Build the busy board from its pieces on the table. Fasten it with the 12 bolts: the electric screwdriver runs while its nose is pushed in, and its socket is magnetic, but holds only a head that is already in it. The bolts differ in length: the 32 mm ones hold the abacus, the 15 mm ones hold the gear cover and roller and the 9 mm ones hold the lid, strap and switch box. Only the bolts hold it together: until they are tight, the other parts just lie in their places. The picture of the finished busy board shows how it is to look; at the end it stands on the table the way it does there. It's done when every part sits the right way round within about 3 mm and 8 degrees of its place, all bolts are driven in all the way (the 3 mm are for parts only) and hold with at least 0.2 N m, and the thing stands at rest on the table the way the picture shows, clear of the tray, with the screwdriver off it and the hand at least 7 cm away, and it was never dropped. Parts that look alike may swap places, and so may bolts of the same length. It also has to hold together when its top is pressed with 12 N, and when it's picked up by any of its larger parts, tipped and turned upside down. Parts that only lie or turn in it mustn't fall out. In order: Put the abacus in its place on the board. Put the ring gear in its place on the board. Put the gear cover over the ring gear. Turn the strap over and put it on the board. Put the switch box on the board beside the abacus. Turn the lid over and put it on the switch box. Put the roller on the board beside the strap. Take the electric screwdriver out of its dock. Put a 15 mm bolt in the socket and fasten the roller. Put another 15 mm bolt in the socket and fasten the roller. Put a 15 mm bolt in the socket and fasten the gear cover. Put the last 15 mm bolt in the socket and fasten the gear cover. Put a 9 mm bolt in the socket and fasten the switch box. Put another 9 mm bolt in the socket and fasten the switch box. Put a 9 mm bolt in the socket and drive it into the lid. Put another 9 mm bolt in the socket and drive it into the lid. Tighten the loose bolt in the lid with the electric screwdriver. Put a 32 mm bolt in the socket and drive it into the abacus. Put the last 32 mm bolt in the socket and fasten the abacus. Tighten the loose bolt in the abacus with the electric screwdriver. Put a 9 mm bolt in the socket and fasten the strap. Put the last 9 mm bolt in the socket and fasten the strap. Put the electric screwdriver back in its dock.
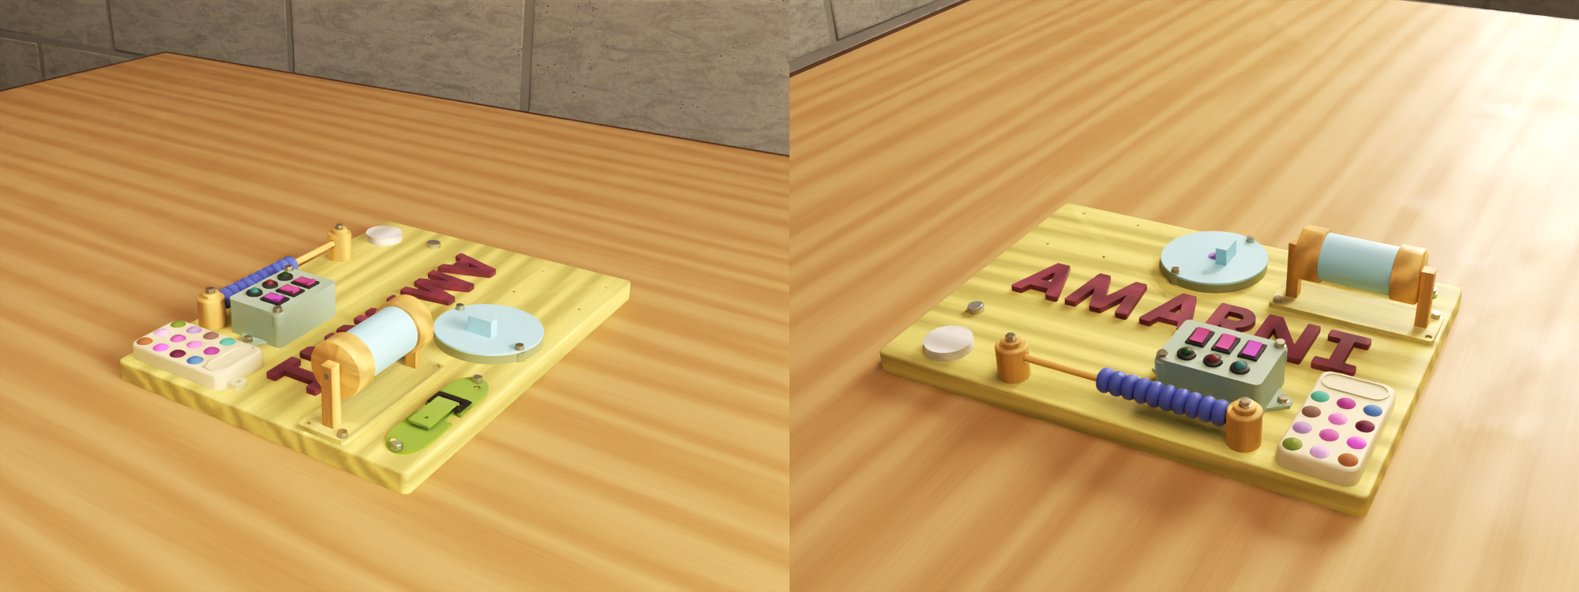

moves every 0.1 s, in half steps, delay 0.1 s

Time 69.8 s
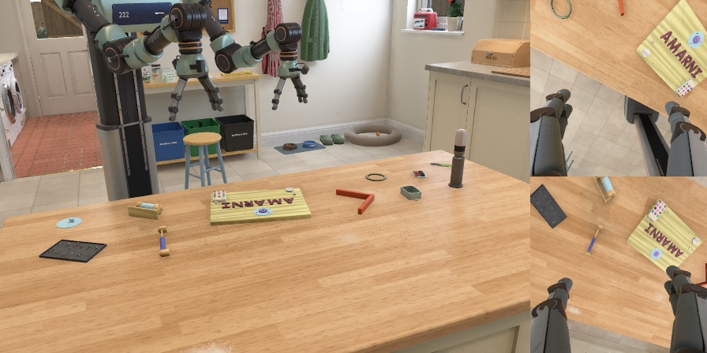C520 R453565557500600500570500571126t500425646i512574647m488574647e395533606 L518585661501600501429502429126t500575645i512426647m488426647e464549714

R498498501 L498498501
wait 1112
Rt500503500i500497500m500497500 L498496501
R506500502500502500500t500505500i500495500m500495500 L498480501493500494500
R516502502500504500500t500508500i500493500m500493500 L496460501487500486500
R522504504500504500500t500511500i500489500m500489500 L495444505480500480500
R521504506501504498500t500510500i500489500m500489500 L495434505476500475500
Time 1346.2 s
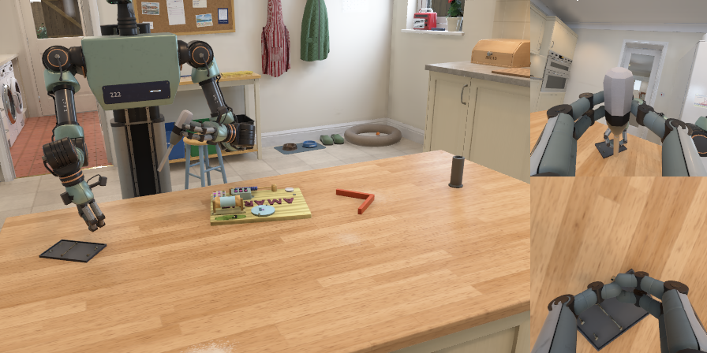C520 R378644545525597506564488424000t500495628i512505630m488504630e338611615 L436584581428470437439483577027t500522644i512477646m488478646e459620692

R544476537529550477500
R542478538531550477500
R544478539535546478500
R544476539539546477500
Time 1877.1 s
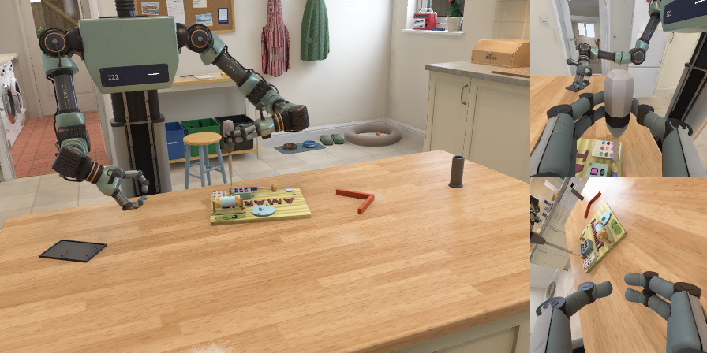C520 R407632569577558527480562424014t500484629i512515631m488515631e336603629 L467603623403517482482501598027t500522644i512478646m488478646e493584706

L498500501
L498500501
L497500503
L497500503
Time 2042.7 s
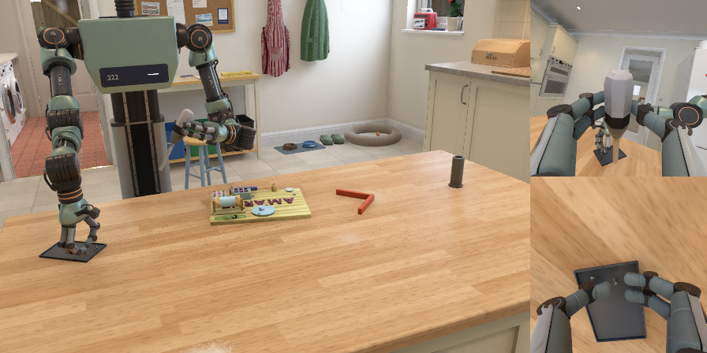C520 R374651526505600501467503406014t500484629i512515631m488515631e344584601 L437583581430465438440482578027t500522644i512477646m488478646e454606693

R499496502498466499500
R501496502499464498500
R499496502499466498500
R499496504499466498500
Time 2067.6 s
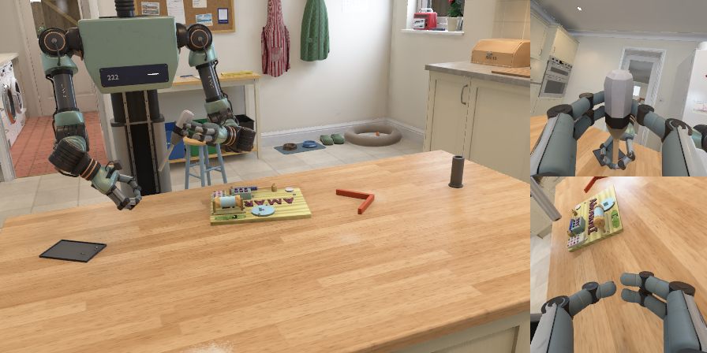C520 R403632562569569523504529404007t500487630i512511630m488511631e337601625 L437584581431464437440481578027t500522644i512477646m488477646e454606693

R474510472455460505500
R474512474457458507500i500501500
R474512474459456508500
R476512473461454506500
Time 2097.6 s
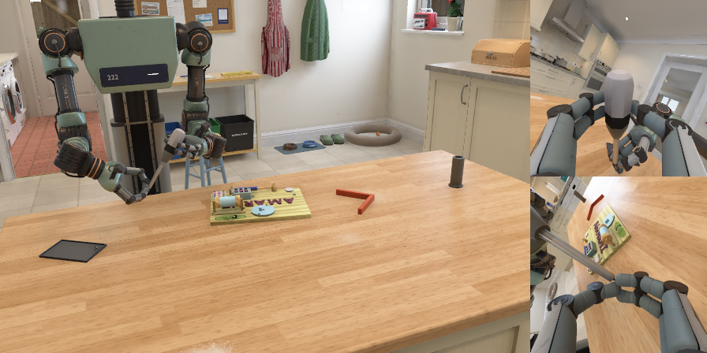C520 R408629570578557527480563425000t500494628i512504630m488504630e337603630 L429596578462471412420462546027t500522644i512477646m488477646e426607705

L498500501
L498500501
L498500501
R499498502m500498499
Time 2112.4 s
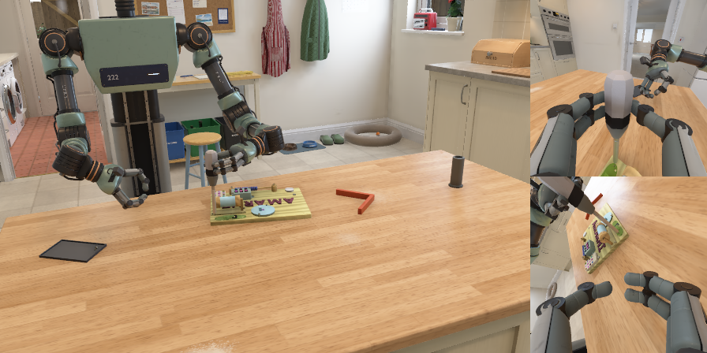C520 R407631569578557527480563425014t500484630i512515631m488515631e336603629 L458613574425515435435501576027t500522644i512477646m488478646e471600684

hold
hold
hold
hold
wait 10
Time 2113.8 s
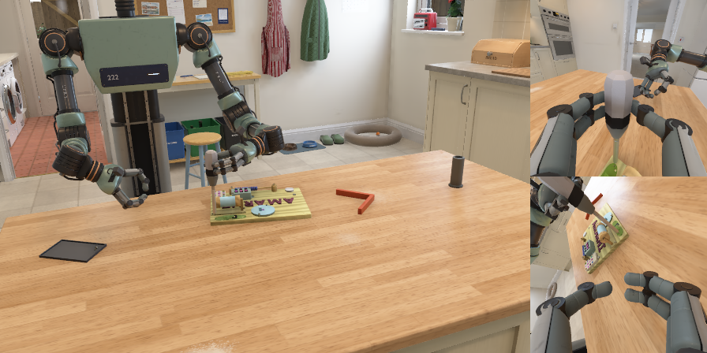C520 R407631569578557527480563425014t500484630i512515631m488515631e336603629 L458613574425515435435501576027t500522644i512477646m488478646e471600684

hold
hold
hold
hold
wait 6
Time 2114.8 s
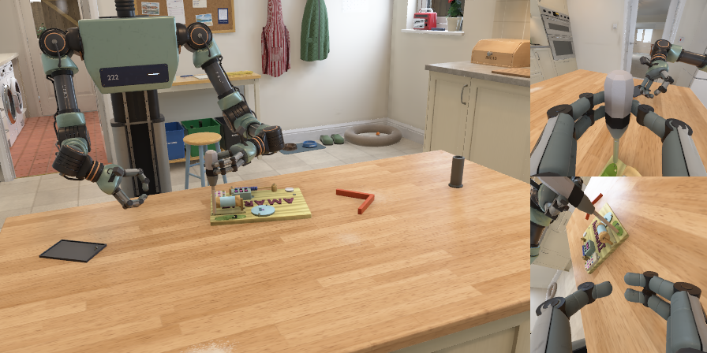C520 R407631569578557527480563425014t500484630i512515631m488515631e336603629 L458613574425515435435501576027t500522644i512477646m488478646e471600684

hold
hold
hold
hold
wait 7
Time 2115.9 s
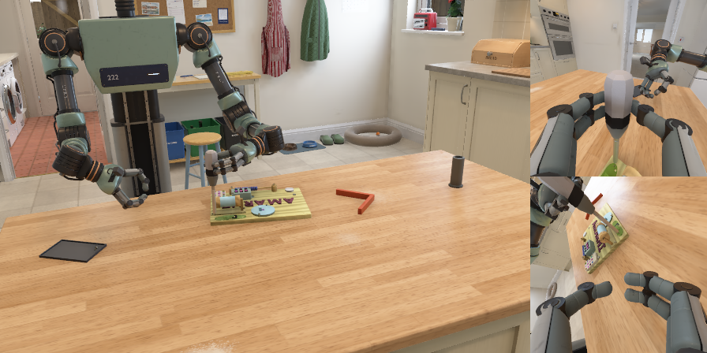C520 R407631569578557527480563425014t500484630i512515631m488515631e336603629 L458613574425515435435501576027t500522644i512477646m488478646e471600684

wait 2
L499496502
L502498501
hold
L499500502
hold
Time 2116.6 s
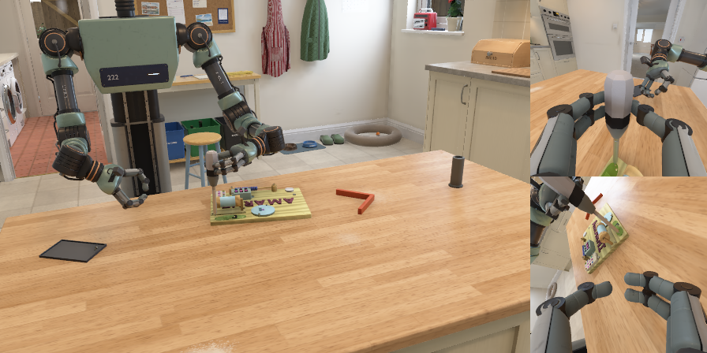C520 R407631569578557527480563425014t500484630i512515631m488515631e336603629 L458613573425515435435501576027t500522644i512477646m488478646e471600684

L498500501
L498500501
L499500502
L499500504
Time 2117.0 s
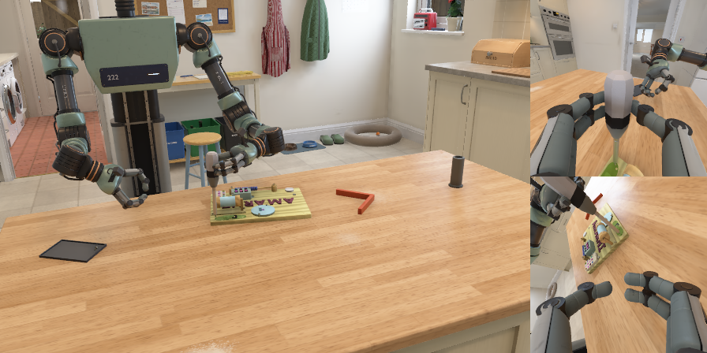C520 R407631569578557527480563425014t500484630i512515631m488515631e336603629 L458614573425515435435501576027t500522644i512477646m488478646e471600684

L497500503
L498500501
L498500501
L499500502
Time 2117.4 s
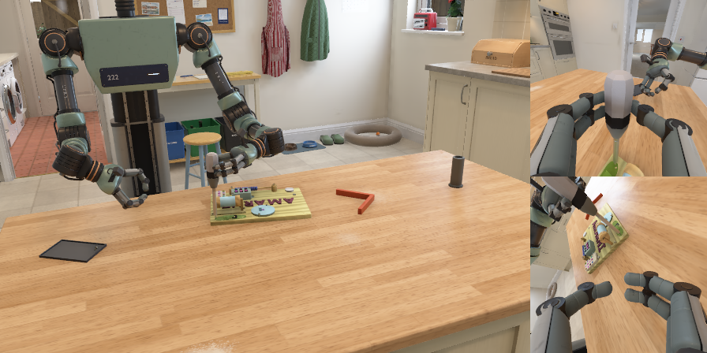C520 R407631569578557527480563425014t500484630i512515631m488515631e336603629 L458615574425514435435501576027t500522644i512477646m488478646e471600684

L499502502
hold
L498498501
L498498501
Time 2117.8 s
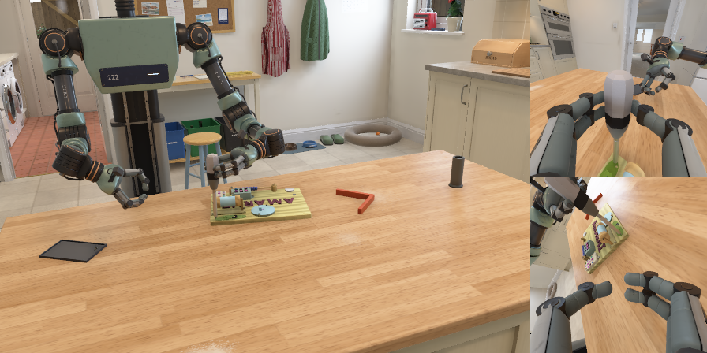C520 R407631569578557527480563425014t500484630i512515631m488515631e336603629 L458616574425514435435501576027t500522644i512477646m488478646e471600684

L498500501
L498500501
L498502501
L497502503
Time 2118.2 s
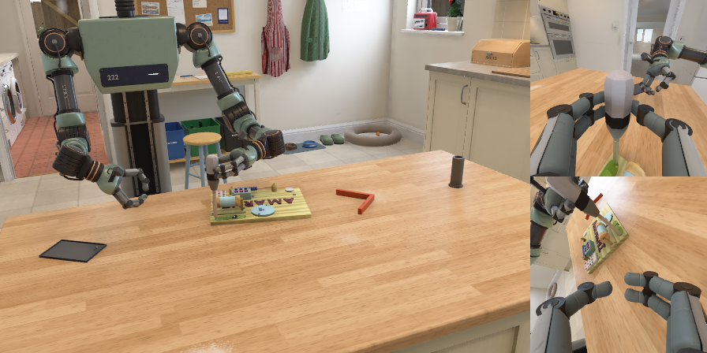C520 R407631569578557527480563425014t500484630i512515631m488515631e336603629 L458616573425515435435501576027t500522644i512477646m488478646e470600683

L499502504
L499496502
hold
hold
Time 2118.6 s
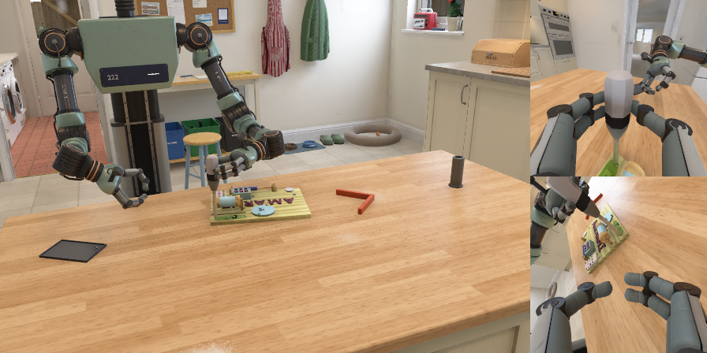C520 R407631569578557527480563425014t500484630i512515631m488515631e336603629 L458617574425514435435501576027t500522644i512477646m488478646e470600683

hold
hold
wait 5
L498500501
L498504501
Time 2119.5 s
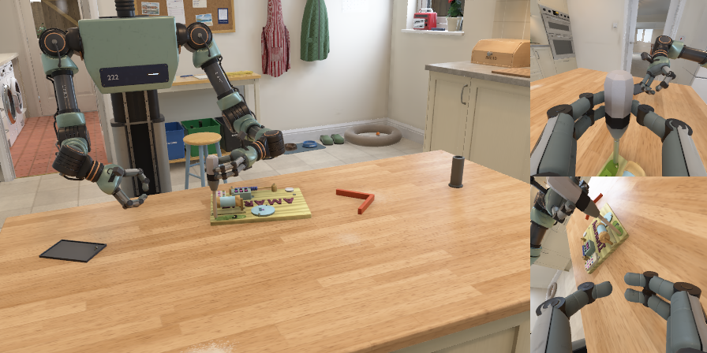C520 R407631569578557527480563425014t500484630i512515631m488515631e336603629 L458617574425515435435501576027t500522644i512477646m488478646e470600683

L498508501
L499510502
hold
hold
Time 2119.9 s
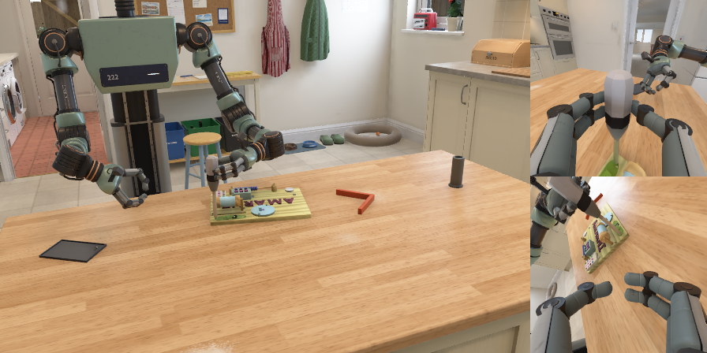C520 R407631569578557527480563425014t500484630i512515631m488515631e336603629 L458617573425514435435501576027t500522644i512477646m488478646e470600683

hold
hold
L499508502
hold
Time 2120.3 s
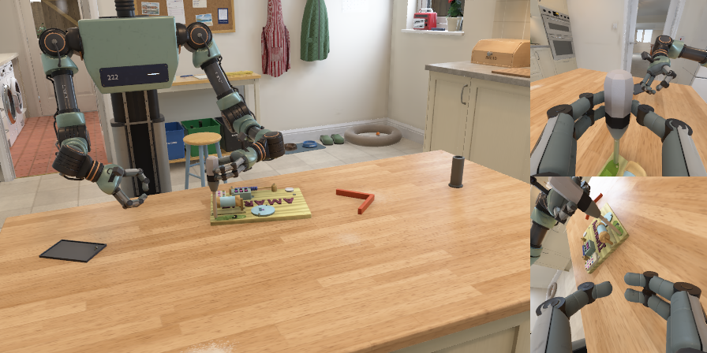C520 R407631569578557527480563425014t500484630i512515631m488515631e336603629 L458617573425514435435501576027t500522644i512477646m488478646e470600683

hold
hold
hold
L497508503
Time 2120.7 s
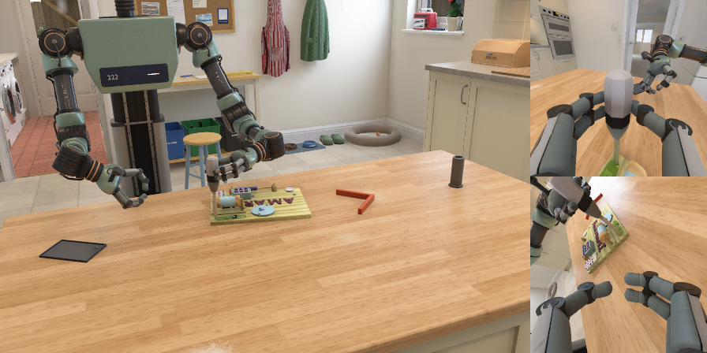C520 R407631569578557527480563425014t500484630i512515631m488515631e336603629 L458618573425514435435501576027t500522644i512477646m488478646e470600682

hold
hold
hold
L499508502
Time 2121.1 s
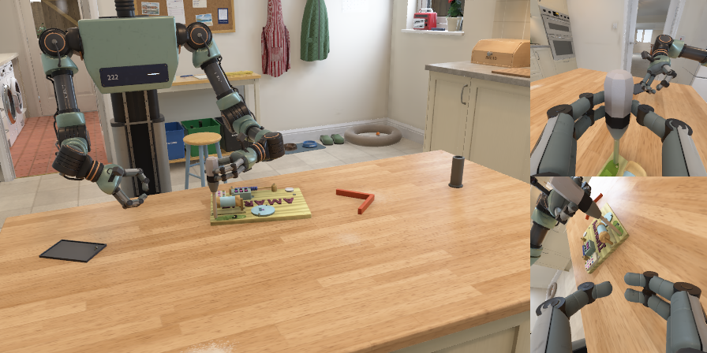C520 R407631569578557527480563425014t500484630i512515631m488515631e336603629 L458618573425514435435501576027t500522644i512477646m488478646e470600683

hold
hold
hold
L499508504
